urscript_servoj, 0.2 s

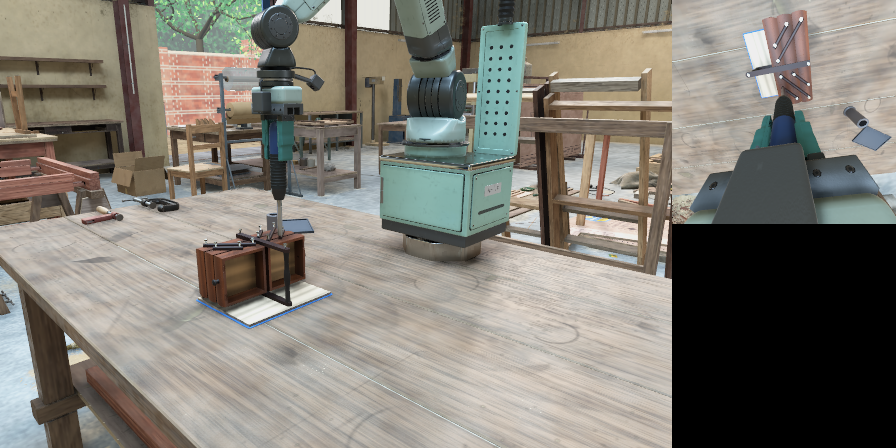R joints -14 27 -26 109 15 48 -21, 447 -81 279, 1 0 -100, 2 -100 0, 31. Camera 1030 668 389, -68 -69 -26, -71 70 -1
servoj([-0.2361, 0.4648, -0.4464, 1.8961, 0.2632, 0.8314, -0.3709])
rq_move(171)

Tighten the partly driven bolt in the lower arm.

servoj([-0.2361, 0.4622, -0.4485, 1.8836, 0.2587, 0.8548, -0.3670])
rq_move(254)
